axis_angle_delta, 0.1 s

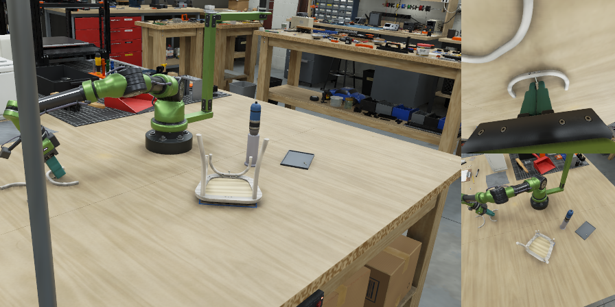R 13 -434 23, 7 43 -90, -99 16 0, 5. Camera 1208 -1032 596, -62 70 -36, 73 68 6

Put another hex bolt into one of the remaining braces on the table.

position: 0.0 -0.2 0.0; rotation: 1.00 -0.06 0.00 2.9; gripper: 0.0
